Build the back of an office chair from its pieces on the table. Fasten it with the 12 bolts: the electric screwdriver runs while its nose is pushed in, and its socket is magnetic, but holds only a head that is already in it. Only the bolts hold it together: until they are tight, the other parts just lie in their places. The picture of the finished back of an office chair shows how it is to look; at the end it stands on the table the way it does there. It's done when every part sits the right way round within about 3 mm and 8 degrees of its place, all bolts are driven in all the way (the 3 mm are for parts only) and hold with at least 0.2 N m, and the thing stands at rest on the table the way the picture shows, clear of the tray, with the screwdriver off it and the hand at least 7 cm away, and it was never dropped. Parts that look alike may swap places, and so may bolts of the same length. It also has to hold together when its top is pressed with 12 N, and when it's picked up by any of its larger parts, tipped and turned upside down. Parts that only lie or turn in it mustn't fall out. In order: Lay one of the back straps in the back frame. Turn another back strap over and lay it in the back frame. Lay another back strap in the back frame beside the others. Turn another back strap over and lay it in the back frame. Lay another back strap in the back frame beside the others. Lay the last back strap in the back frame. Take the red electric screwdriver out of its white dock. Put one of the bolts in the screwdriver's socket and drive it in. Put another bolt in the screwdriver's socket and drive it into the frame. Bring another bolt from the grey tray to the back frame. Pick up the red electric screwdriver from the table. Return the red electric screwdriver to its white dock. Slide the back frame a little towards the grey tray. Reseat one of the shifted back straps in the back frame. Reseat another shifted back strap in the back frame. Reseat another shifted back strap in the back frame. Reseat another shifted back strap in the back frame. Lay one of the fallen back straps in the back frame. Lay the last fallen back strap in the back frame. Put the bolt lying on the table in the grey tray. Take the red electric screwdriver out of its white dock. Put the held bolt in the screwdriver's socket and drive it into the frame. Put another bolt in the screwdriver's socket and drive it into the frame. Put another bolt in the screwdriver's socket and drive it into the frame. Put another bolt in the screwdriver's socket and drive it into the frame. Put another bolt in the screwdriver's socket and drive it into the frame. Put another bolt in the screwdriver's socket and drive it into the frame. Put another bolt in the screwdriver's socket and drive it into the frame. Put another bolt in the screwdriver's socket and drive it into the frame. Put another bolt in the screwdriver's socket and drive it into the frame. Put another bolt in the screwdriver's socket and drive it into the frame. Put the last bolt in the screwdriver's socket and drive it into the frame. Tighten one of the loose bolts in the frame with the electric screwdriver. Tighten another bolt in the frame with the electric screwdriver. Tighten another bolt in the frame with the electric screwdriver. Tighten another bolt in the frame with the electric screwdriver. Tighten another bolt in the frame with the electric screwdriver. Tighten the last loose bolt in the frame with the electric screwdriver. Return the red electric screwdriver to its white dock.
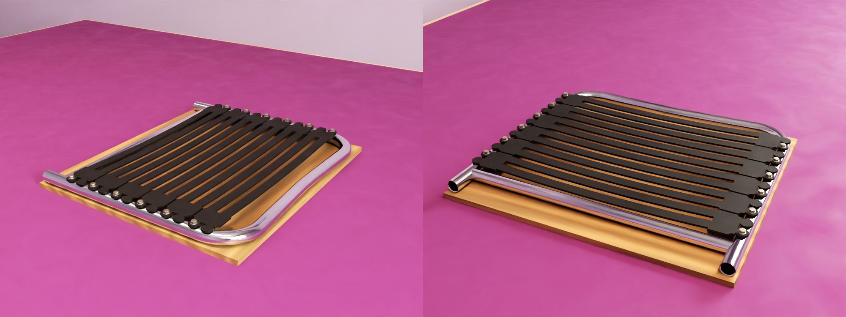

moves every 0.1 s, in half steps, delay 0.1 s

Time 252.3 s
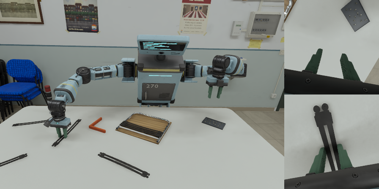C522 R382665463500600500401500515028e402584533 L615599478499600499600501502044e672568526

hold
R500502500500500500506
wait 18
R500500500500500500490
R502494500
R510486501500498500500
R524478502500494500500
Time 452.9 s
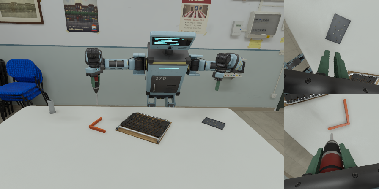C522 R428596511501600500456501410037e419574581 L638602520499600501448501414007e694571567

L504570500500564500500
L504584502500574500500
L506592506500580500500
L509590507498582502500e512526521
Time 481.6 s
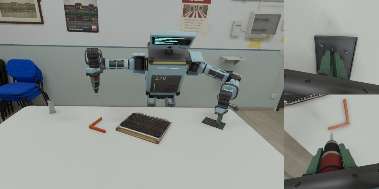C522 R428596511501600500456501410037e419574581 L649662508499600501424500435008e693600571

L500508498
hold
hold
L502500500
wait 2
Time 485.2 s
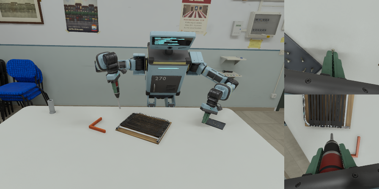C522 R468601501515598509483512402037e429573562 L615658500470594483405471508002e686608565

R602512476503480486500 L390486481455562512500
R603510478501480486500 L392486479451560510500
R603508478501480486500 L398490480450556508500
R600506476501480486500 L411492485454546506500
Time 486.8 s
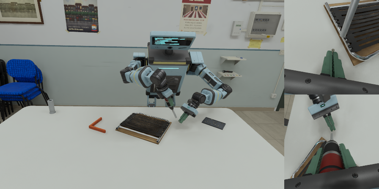C522 R552612481543586527541508409037e483580527 L573653492439570463447499585002e670618555

R508512503
R500504502
hold
hold
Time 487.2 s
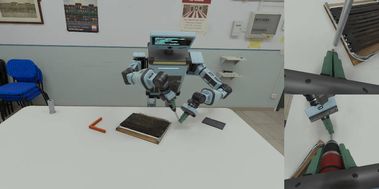C522 R555615481544586527541507409037e484582527 L573653492439570463447499585002e670618555

hold
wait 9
R502500500
R506508502500498502500
R508512501
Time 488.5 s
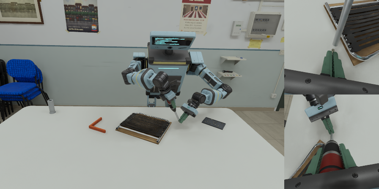C522 R556615481544586527541507409037e484582527 L573653492439570463447499585002e670618555

R508512501 L502498500
R504508502
R502504504
hold
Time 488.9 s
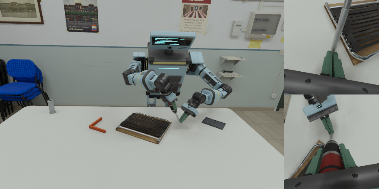C522 R557618481543586527542508409037e486583526 L573652492439570463447499585002e670617555

R502498504
hold
R500500502
R500502500
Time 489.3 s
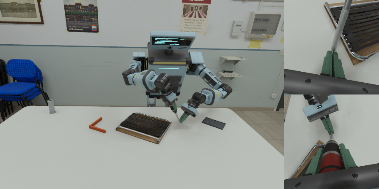C522 R557618482542587526541507409037e485583526 L573652492439570463447499585002e671617555

R500502498
R500502498 L498498500
R500500500500500502500
R500500504
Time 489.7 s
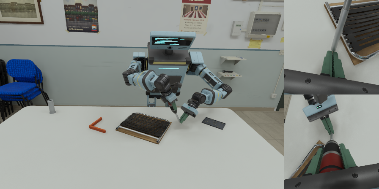C522 R557619481543586527542508409037e486584526 L573653492439570463447499585002e670617555

R498500506
hold
R500500500
R504500498506510504500
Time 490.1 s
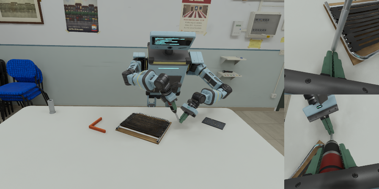C522 R557618482543586527541508409037e485584527 L573653492439570463447499585002e670618555

R504500498519536513500
R504500500528556518500
R502500500532564520500
R500500498532566520500
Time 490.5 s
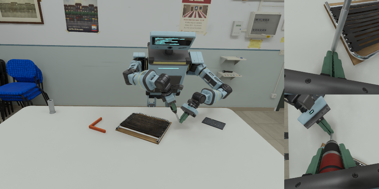C522 R557619481542587527511525404037e486583526 L573653492439570463447499585002e670617555

R500502498532566520500e498488500
R500502498532566520500
R500500498532566520500
R500500498532566520500
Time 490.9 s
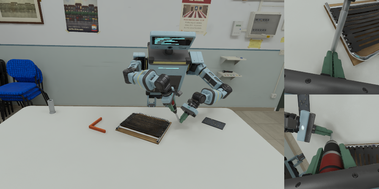C522 R557619480543586527459545420037e486581526 L573652492439570463447499585001e670617555

R500498498532566520500
R500500498532566520500
R500500500532566520500
R500500500525552516500
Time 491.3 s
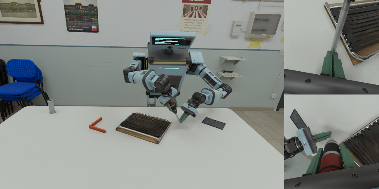C522 R556620480543586527422550463037e486580526 L573652492439570463447499585001e670617555

R500498500508518505500
R500498500496494498500
hold
R500500498498498498500
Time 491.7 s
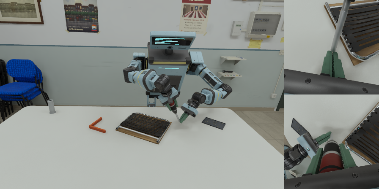C522 R556620480542587527416548476037e486579526 L573652492439570463447499585002e670617555

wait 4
R500498500
hold
hold
hold
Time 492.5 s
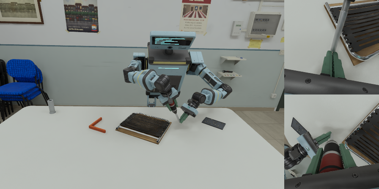C522 R556620480542586527416549476037e486579526 L573652492439570463447499585002e670617555

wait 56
L500500500500500500514
L500500500500500500508
hold
hold
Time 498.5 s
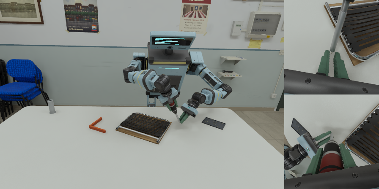C522 R556620480542587527416549476037e486579526 L573652492439570463447499585009e670617555

hold
R498496500 L500502500
R496492498 L500502502
R492488495498496500500 L508504505502500498500
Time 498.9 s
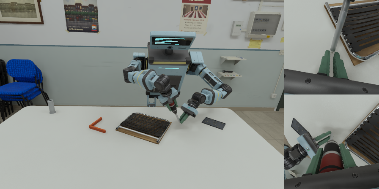C522 R556620480542587527416549476037e486579526 L573653492439570463447499585009e670617555

R483486489492490503500 L519506511506498496500
R474486480485482507500 L537506517511496491500
R468488470479474510500 L556506526515492487500e533474509
R461494463475464514500 L573502534521490482500
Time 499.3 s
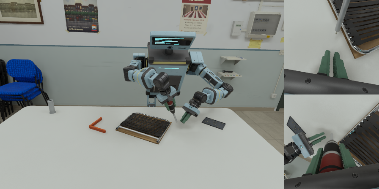C522 R552617476537590523418543463037e486577526 L579654495444575466445497584009e673616557

R454500455469456518500 L585500539524486478500
R452502454470450520500 L592500541526484474500
R452504456472448522500 L592508545528484474500
R455506459476454522500 L594510545526484474500
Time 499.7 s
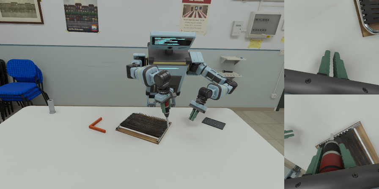C522 R542618467517598512433521429037e491572526 L598654504461589475435492576009e682609561

R461508467481460520500 L598508546526484472500
R472508476487470515500 L598508546524482470500
R483506483491482511500 L596508545522482470500
R491502491496490506500 L587508539520484472500e522474518
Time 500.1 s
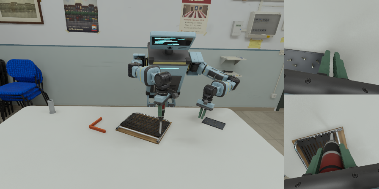C522 R535620460502600502453503412037e494571526 L619656514483598489424494565009e689603566

L575510532518486476500
L556508524513490483500
L537504515509492487500
L521502508
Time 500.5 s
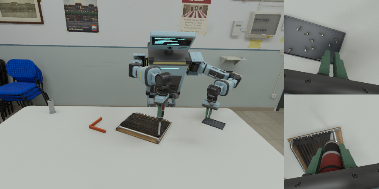C522 R534620459500600501455501410037e495571526 L633658520498600499418499557009e693599571

hold
hold
hold
L500500500500500498500
hold
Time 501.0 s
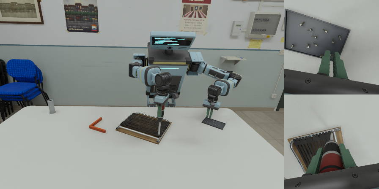C522 R534620459501600501455501411037e495571526 L635658521500600501417500556009e693599571

hold
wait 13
L500502500500500500504
L500506496500502500500
L497510492500504500500
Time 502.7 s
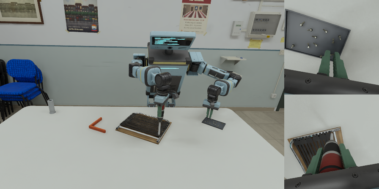C522 R534620459501600501455501411037e495571526 L635658521501600500417500556011e693599571

L493516487500504500500
L491520485500506500500
L493518487
L495516490500502502500
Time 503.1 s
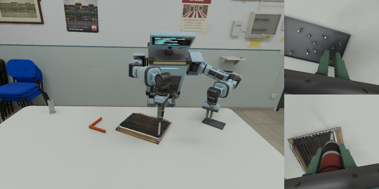C522 R534620459501600501455501411037e495571526 L634661518501600501419500559013e691601569

L500512496
L502506500
L502502502
hold
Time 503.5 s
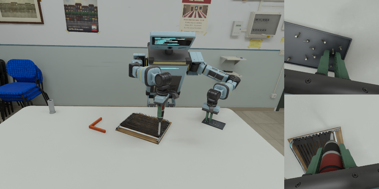C522 R534620459501600501455501411037e495571526 L633664517500600501420499560013e691602568

hold
L500500500
hold
hold
L500502500500500500497
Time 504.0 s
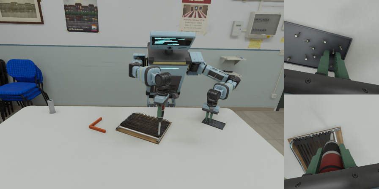C522 R534620459501600501455501411037e495571526 L634664517500600501420500560013e691602568

hold
L500502500500500500497
hold
hold
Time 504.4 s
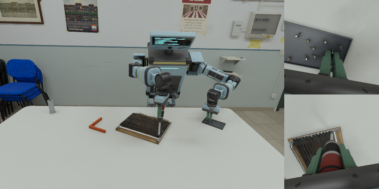C522 R534620459501600501455501411037e495571526 L634664517500600501420500560006e691602568

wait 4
Le496516504
hold
hold
L498498502
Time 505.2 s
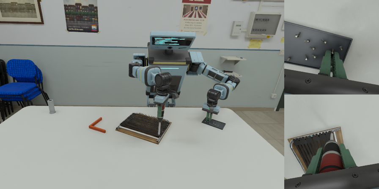C522 R534620459501600501455501411037e495571526 L634664517500600501420500560006e690604569

L498496502
L500492502500490500500
L504488504500472500500
L506490506500456500500
